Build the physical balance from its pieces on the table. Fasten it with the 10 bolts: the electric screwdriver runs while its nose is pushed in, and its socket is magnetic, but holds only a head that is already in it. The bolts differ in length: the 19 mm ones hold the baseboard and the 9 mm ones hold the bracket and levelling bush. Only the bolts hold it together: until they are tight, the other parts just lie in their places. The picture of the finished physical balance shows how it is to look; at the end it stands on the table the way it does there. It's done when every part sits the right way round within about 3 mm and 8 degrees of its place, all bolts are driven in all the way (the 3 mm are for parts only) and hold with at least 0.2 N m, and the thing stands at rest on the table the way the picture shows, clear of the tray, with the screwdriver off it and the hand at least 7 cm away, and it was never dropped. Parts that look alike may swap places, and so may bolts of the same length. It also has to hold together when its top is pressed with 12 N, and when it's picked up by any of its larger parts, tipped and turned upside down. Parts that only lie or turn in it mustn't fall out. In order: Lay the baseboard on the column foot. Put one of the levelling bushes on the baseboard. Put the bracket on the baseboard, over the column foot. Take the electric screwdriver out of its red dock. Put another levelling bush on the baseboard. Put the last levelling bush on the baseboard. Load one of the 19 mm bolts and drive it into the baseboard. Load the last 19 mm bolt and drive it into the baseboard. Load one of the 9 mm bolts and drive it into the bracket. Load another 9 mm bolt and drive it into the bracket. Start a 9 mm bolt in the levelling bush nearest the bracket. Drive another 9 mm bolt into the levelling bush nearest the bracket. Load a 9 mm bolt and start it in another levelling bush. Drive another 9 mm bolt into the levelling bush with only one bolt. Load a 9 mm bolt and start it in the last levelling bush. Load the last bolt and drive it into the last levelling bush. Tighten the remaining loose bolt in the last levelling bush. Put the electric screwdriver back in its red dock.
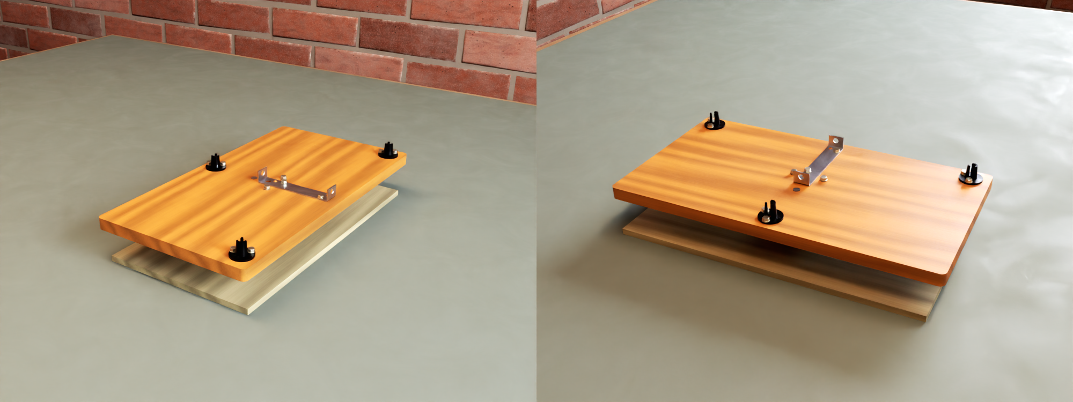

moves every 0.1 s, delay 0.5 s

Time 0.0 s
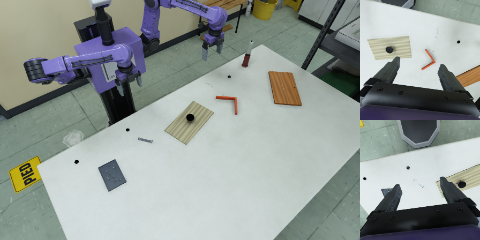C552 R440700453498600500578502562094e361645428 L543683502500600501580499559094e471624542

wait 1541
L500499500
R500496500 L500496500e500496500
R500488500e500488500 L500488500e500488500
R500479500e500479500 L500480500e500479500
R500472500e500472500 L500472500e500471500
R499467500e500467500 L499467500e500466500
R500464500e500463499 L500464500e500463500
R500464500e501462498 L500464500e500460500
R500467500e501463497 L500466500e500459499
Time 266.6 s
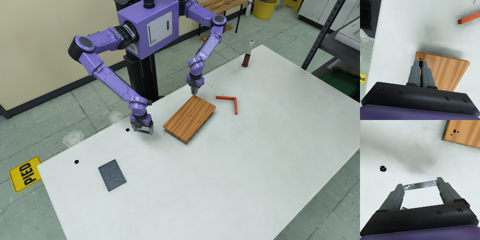C552 R453745421498600501597502476081e395643460 L523744495502600500579499439008e560675568

L500502500
hold
L501500500500500500518
hold
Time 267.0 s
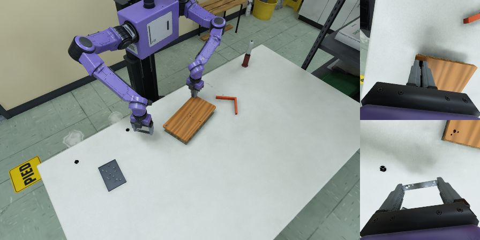C552 R453746421498600501597502476081e395643460 L523751495502600500579499439008e559678568

hold
hold
hold
hold
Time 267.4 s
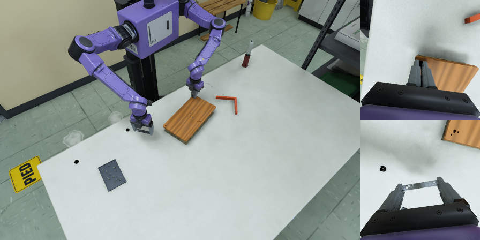C552 R453746421498600501597502476081e396642460 L523751495501600500579499439010e559680568

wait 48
R500497500500497500500 L500496500
R500490500500491500500 L500488501
R503483503500481500500e491502504 L503479506
R509477508501471500500 L510472516
R516477512500463500500 L518474528
R521481515500458500500e501502499 L526480538e526487539
R525489518500456501500 L530490545
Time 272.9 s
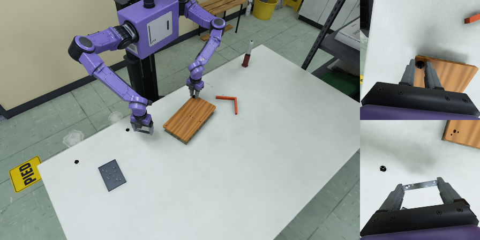C552 R453745421498600501597502476081e395642460 L523751495501600500579499439026e559680568

R529494520500455501500 L532496548
R534497522500455500500e518500492 L531500548e520498552
R536498525500455499500 L529502547
R537499527501455499500 L524505541
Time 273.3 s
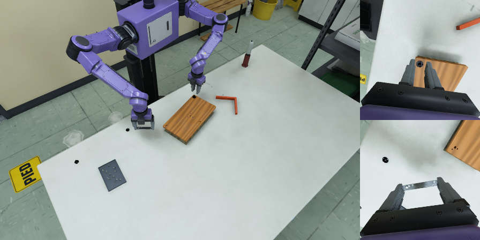C552 R457737423498600501599502515081e393642462 L527742501502600500579498439026e566673577

R537499527500455499500e526499493 L517508529e506505532
R536500526500455500500 L510509517
R536500526500455500500 L504507507
R536500525500455500500e529501495 L502503502
